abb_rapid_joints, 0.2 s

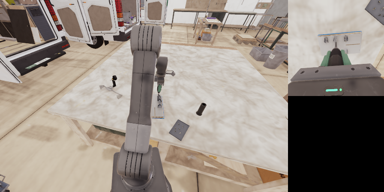R joints 17 44 74 0 62 -96, 575 -223 179, 0 0 -100, -98 18 0, 32. Torso joints 449. Base. Camera -85 -12 736, 72 -10 -68, -13 -99 0
MoveAbsJ [16.6,43.6,74.1,-0.1,62.3,-96.4], vmax, fine, tool0;
g_MoveTo 32.4;
Set_torso [448.5];
Set_base [0.0,0.0,0.0];

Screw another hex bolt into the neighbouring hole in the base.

MoveAbsJ [16.6,43.9,74.4,-0.1,61.8,-96.3], vmax, fine, tool0;
g_MoveTo 22.8;
Set_base [0.1,0.2,0.0];
